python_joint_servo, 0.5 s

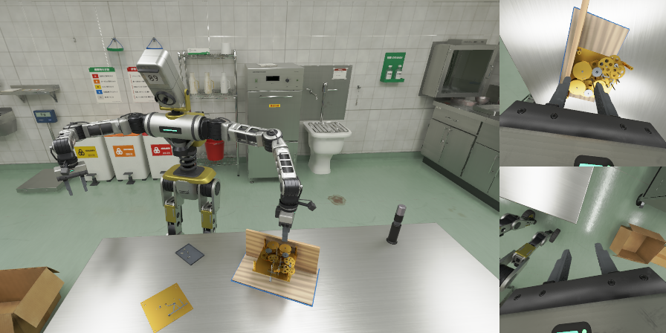R joints 81 62 -76 105 87 -97 -8, 430 -298 1047, 0 0 -100, 77 -63 0, 45. L joints 95 77 -113 60 101 -75 69, 393 614 964, 1 -1 -100, 100 -4 1, 45. Torso joints 490. Base. Camera 1201 680 1650, -87 -23 -44, -25 97 0
right.servo_j([1.414, 1.084, -1.333, 1.835, 1.522, -1.689, -0.145])
right.gripper.move(0.045)
left.servo_j([1.659, 1.352, -1.967, 1.055, 1.761, -1.305, 1.201])
left.gripper.move(0.045)
torso.move(0.490)
base.move(0.000, 0.000, 0.000)

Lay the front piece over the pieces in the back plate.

left.servo_j([1.698, 1.396, -1.928, 1.269, 1.672, -1.346, 1.050])
left.gripper.move(0.050)
